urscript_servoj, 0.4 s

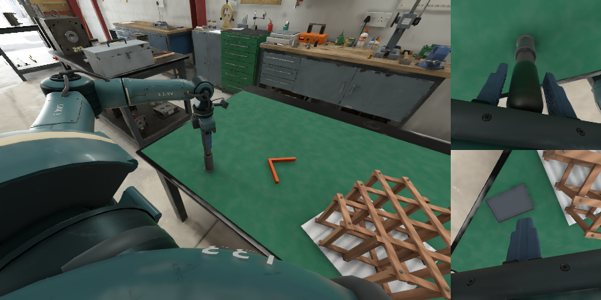R joints 120 74 -115 111 -82 90 -105, 399 -364 268, 0 0 -100, 65 76 0, 0. L joints 88 73 -96 97 -92 82 -6, 440 415 170, 1 1 -100, -51 -86 -1, 49. Torso joints 414. Base. Head 38 43. Camera 94 51 587, 57 45 -69, 62 -79 0
servoj([2.0860, 1.2935, -2.0139, 1.9409, -1.4247, 1.5707, -1.8242]) # right
rq_move(255) # right
servoj([1.5294, 1.2688, -1.6826, 1.6955, -1.6089, 1.4241, -0.0993]) # left
rq_move(141) # left
set_torso([0.414])
set_base([0.000, 0.000, 0.0000])
set_head([0.6645, 0.7552])

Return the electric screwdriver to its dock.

servoj([1.5300, 1.2669, -1.6827, 1.6927, -1.6069, 1.4270, -0.1003]) # left
rq_move(111) # left
set_base([0.000, 0.000, -0.0006])
